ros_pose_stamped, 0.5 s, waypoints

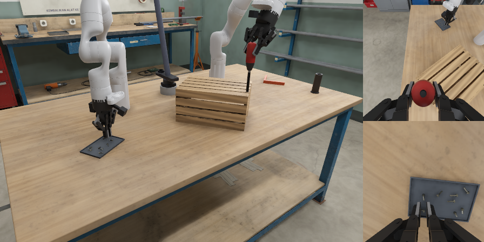R 338 -504 44, 0 1 -100, 58 -81 -1, 11. L 554 41 339, 0 -53 -85, -100 0 0, 37. Camera 1245 -787 534, -73 52 -44, 58 82 0
right_pose: {position: {x: 0.3378, y: -0.5037, z: 0.0442}, orientation: {x: -0.952, y: -0.307, z: 0.000, w: 0.004}}
right_gripper: {position: 0.0107}
left_pose: {position: {x: 0.5541, y: 0.0412, z: 0.3390}, orientation: {x: 0.679, y: -0.679, z: 0.198, w: 0.195}}
left_gripper: {position: 0.0369}

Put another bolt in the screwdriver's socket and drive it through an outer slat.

right_pose: {position: {x: 0.3386, y: -0.5034, z: 0.0317}, orientation: {x: -0.945, y: -0.327, z: 0.001, w: 0.004}}
left_pose: {position: {x: 0.5538, y: 0.0432, z: 0.3301}, orientation: {x: 0.681, y: -0.679, z: 0.192, w: 0.194}}
left_gripper: {position: 0.0271}
